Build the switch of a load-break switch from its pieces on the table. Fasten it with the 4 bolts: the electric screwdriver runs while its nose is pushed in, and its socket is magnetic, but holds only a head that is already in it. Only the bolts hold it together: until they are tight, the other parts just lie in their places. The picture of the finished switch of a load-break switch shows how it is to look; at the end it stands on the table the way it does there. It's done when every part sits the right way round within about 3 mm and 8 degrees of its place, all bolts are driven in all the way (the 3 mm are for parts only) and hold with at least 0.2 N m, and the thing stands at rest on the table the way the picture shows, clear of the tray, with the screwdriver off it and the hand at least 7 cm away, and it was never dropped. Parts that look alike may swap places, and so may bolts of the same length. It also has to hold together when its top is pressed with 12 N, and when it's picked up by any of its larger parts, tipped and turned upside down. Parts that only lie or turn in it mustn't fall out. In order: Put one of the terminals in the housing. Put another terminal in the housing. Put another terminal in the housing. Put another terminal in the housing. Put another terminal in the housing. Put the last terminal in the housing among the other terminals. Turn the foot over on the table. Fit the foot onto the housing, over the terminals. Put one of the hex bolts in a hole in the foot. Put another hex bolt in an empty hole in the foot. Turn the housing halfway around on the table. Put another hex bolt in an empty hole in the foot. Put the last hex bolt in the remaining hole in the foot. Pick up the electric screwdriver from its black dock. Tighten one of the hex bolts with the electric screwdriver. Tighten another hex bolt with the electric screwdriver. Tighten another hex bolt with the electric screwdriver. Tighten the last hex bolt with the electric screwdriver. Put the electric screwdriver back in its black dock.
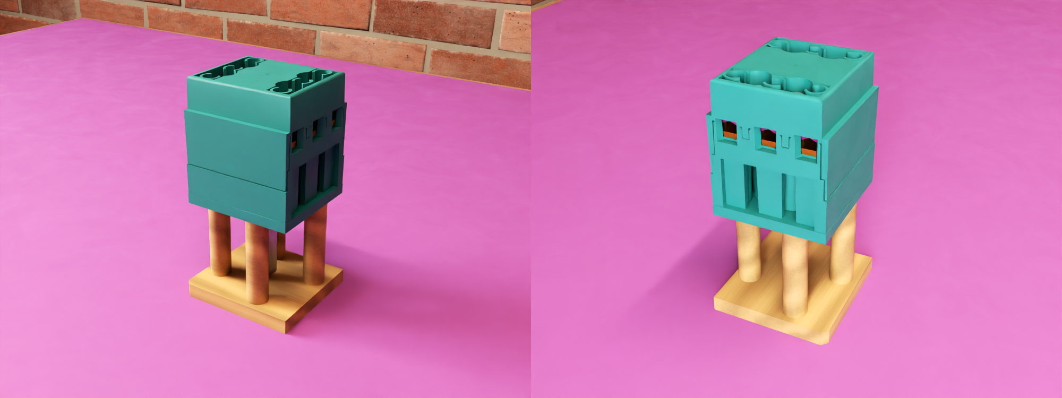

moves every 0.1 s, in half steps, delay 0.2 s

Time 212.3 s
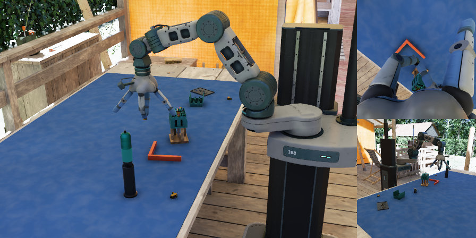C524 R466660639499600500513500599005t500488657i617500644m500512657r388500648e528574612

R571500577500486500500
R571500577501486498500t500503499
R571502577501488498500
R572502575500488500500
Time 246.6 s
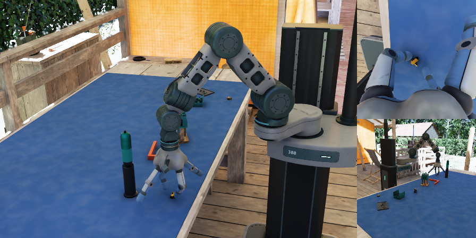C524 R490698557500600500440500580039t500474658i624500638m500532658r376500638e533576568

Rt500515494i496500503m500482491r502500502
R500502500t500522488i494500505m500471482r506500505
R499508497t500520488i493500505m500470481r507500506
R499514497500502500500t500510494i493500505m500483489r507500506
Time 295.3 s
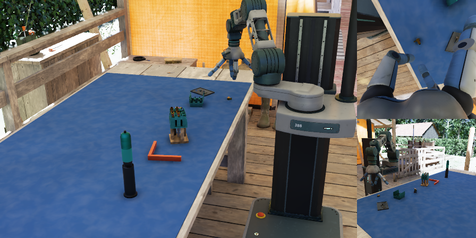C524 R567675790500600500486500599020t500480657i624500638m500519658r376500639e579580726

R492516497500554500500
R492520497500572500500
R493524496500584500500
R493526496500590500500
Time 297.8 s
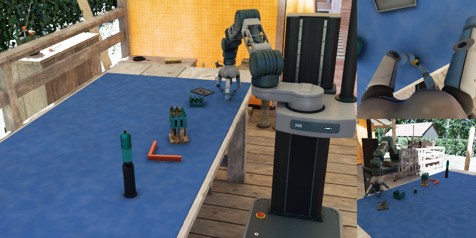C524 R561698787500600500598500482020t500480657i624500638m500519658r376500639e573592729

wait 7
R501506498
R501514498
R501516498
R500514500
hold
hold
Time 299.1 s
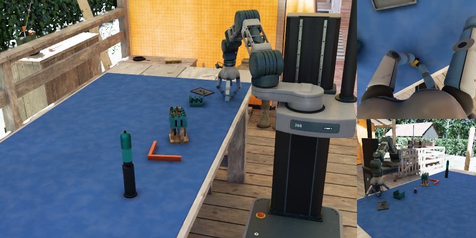C524 R561700787500600500598500482020t500480657i624500638m500519658r376500639e573593729

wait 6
R500502500
R499504502
hold
R500502500
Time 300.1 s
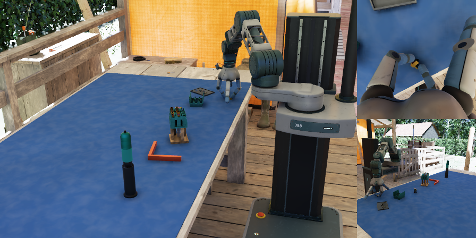C524 R561701787500600500598500483020t500480657i624500638m500519658r376500639e573594730

hold
R501502498
R500504500
R500500500
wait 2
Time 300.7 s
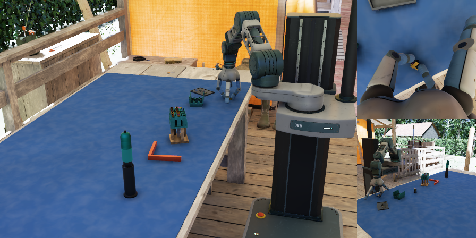C524 R561702787500600500598500482020t500480657i624500638m500519658r376500639e573594730

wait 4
Rt500505500m500495500
R498504499
R498506499t500505500m500495500
R498506499t500505500m500495500
Rt500505500m500495500
Rt500505500m500495500
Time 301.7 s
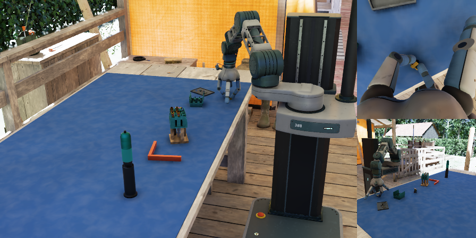C524 R561702787500600501598500482011t500485657i624500638m500515658r376500639e573594730

Rt500502499m500497498
Rt500504497i498500502m500492495r501500501
Rt500507495i494500505m500488492r505500505
Ri493500506m500487493r507500506
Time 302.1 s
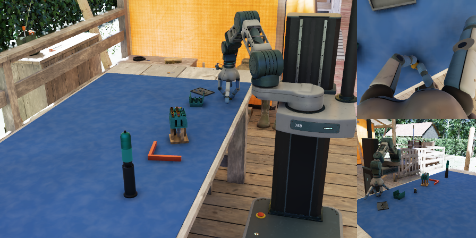C524 R561702787500600501598500482006t500488658i624500638m500514658r376500639e573594730

Ri493500506m500488494r507500506
Ri493500505m500489495r507500506
R501494498t500506497i493500505m500490495r507500505
R501484498i493500505m500491495r506500504
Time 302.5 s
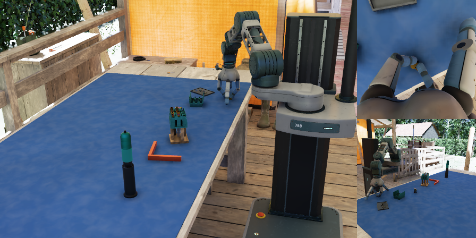C524 R561702787500600501598500483004t500489657i618500644m500512657r382500644e573595730

R500466500t500505497i493500505m500491495r505500503
R501450498t500505498i493500505r506500504
R500428500m500491496r507500504
R500410500i498500501r507500504
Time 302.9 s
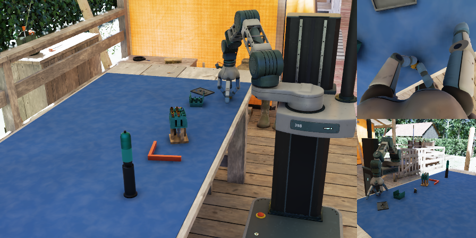C524 R561699787500600500598500482004t500489657i610500650m500512657r390500649e573593729

R498398499i503500498m500492496r504500502
R498394496i503500498r504500502
R492392487498498499500i500500499r504500502
R485396473498494499500i499500501r504500502
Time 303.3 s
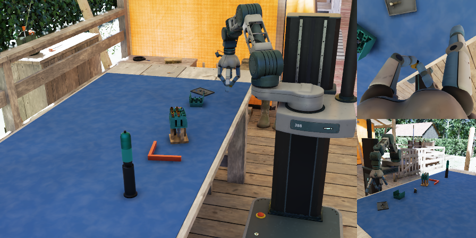C524 R561682787500600501598500482005t500488657i606500652m500512657r397500653e575585723

R476410450498486499500i497500502r503500501
R468428430498480499500i496500502r503500501
R458456416497476501500i499500500
R452480410497474501500
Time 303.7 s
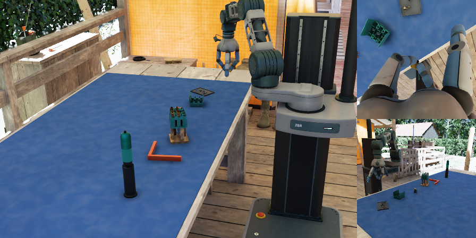C524 R558661781500600501599500487005t500488657i606500652m500512657r401500655e575576713

R450496406498474499500i498500501
R448500402498474499500i495500502
R446498401498472499500
R449496403500472500500i496500502
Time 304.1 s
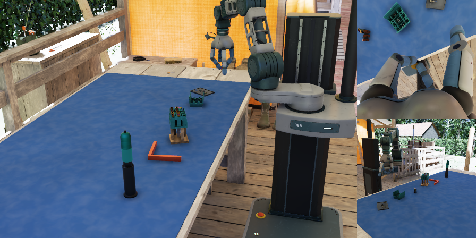C524 R549655763500600500600500505005t500488657i604500653m500512657r403500656e572570698

R449496408500474500500i497500501
R449498410498474499500
R447500411498472499500
R448500409500472500500
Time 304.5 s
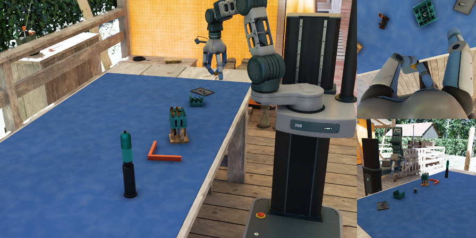C524 R538654743500600501597500524005t500488657i599500655m500512657r403500656e570566682

R444502407499472502500
R442502408497474501500
R444502407498474499500
R448502405500474500500
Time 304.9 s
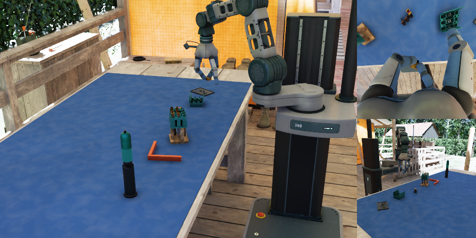C524 R527654724500600501590500543005t500488657i597500655m500512657r403500656e569565671

R453502405500472500500
R453502408499472502500
R455500409499472502500
R454498407500474500500
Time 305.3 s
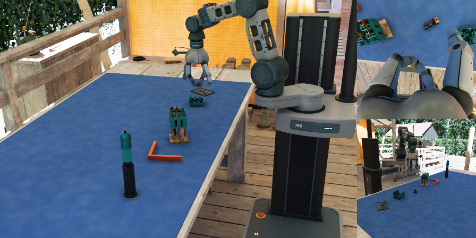C524 R516655705500600501580499560005t500488657i597500655m500512657r403500656e567564661

R452498403500474500500
R449500400500472500500
R448500402497472501500
R447496404497474501500
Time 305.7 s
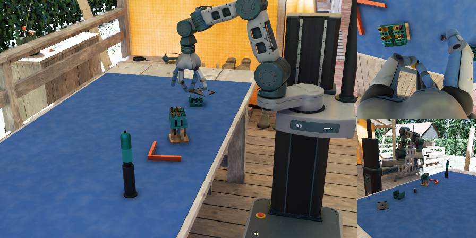C524 R506655685500600501567499574005t500488657i597500655m500512657r403500656e566564653

R447496404500474500500
R449498403500472500500
R454500399499472502500
R458500402499472502500t500505497
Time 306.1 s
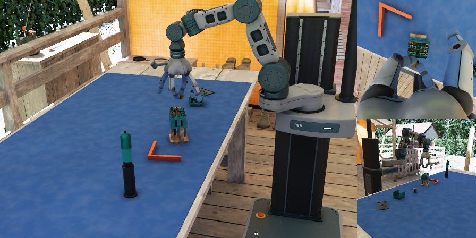C524 R495654665500600500552500586004t500488657i597500655m500512657r403500656e561566647

R453502398499474502500
R447506397500474500500
R445518403500474500500
R453532413499474502500
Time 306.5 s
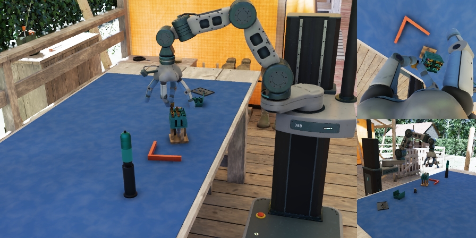C524 R486655644500600500534500594004t500489657i597500655m500512657r403500656e555570639

R463560434499480502500
R475586454499486502500
R486602478
R493604496
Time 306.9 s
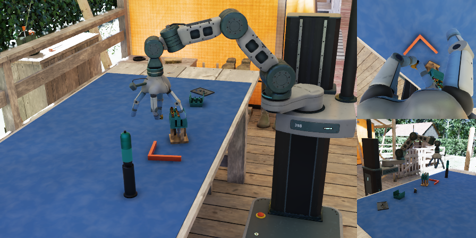C524 R476661626501600500517499599004t500489657i597500655m500512657r403500656e545578632

R498594506
R500580507
R498558506
R499540504
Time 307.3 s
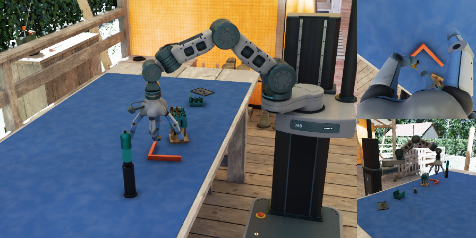C524 R474682623501600500514500599004t500489657i597500655m500512657r403500656e538586630

R499520504
R501508503
hold
hold
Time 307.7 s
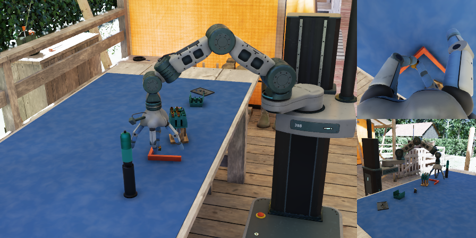C524 R474691624500600500514500599004t500489657i597500655m500512657r403500656e535589630

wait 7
R500504500501500496500t500504498m500493496r499500500
R497520501498500484500t500503499i502500499m500494497r497500499
R496532502497500476500i505500498m500495498r495500498
R498530503496500481500i506500497r494500497
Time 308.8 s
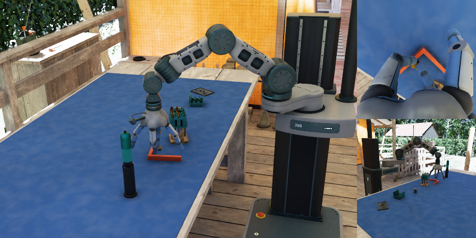C524 R474692624501600500514500599004t500489657i597500655m500512657r403500656e535590630

R500520500t500503499i507500497m500496498r494500497
R502514497499498497500i506500497r494500497
R501512498t500502499i505500497r495500497
R502510501i504500498r496500497
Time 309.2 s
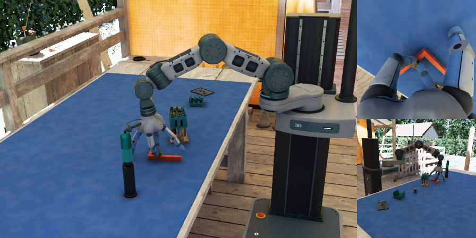C524 R474697624513599498514500599005t500488657i603500653m500513657r397500653e528599633

Ri503500498r497500498
Ri503500498
Rr498500499
Rr499500499
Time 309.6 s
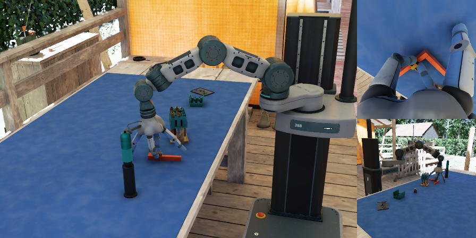C524 R474699624514599499513499599005t500488657i609500650m500513657r392500650e528600633

Rr499500499
hold
R500498500i501500500
R497486501
R492478504501500503500
R478480514502500508500i502500499m500497499
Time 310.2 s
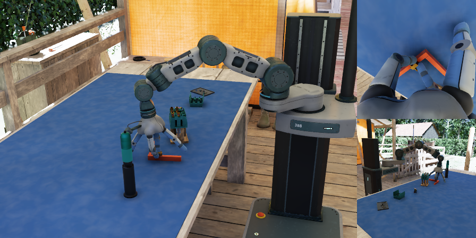C524 R474698624514599499513499599006t500488657i611500648m500513657r389500648e528600633

R464490524501500513500i503500497
R456496533500500517500i504500497
R454498536502500518500i504500497m500496498
R458500534502500518500
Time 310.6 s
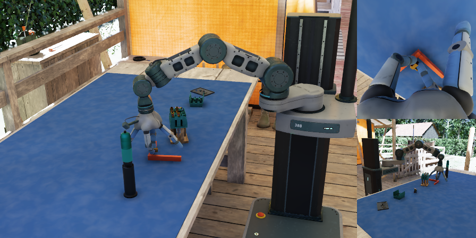C524 R469695628508600499513500599006t500488657i613500647m500513657r389500648e528599634

R463506526503500517500
R477518516503502514500
R489526505502500511500
R498526499
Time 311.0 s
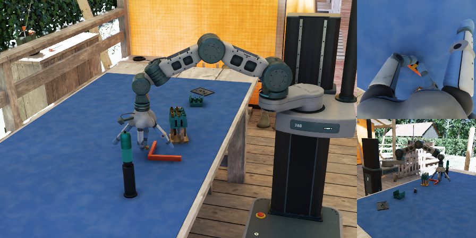C524 R460696634496600501514500599006t500488657i616500645m500513657r389500648e528599637

R504518498501500503500
R508510498
R509502497
R508500498
